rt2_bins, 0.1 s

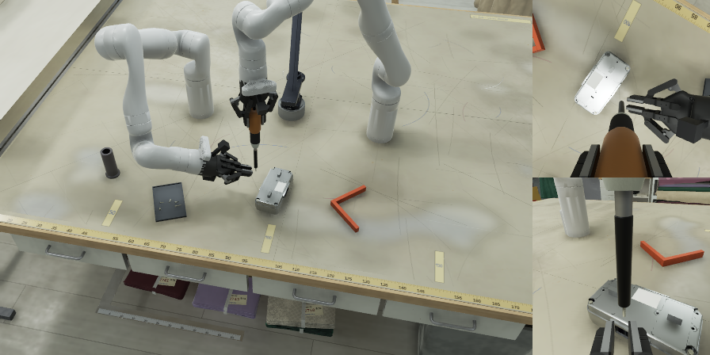R 427 -74 103, -37 83 -41, 92 39 -2, 12. L 416 -37 310, 0 0 -100, 47 -88 0, 36. Camera 1592 259 1328, -68 -15 -72, -21 98 -1

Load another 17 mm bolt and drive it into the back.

0 128 132 128 113 132 115 219 129 135 128 128 128 128 254
